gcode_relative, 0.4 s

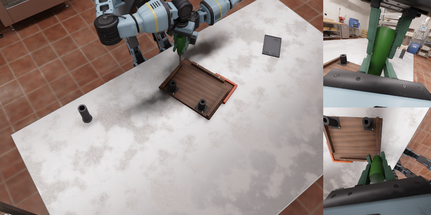R 452 -95 979, 4 2 -100, -84 -54 -4, 33. L 461 -108 943, 54 -84 -2, -84 -54 -4, 33. Base. Camera 1117 -696 1961, -39 29 -88, 59 81 1

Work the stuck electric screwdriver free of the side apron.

T1 G91 G1 X0.0 Y0.0 Z0.0 A0.0 B0.0 C0.0 S0.1
T2 G91 G1 X0.0 Y0.0 Z0.0 A0.0 B0.0 C0.0 S0.0
